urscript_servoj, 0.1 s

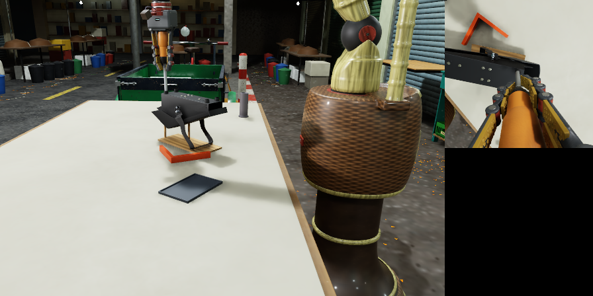R joints -2 26 18 76 -1 61 117, 694 17 272, -2 -2 -100, 91 -42 -1, 25. Torso joints 215. Base. Camera 454 1289 400, 3 -95 -31, -100 -3 1
servoj([-0.0302, 0.4455, 0.3180, 1.3202, -0.0115, 1.0718, 2.0420])
rq_move(207)
set_torso([0.215])
set_base([0.000, 0.000, 0.0000])

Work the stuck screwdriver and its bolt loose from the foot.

servoj([-0.0313, 0.4463, 0.3176, 1.3195, -0.0156, 1.0727, 2.0457])
rq_move(242)
set_base([0.000, 0.000, 0.0001])
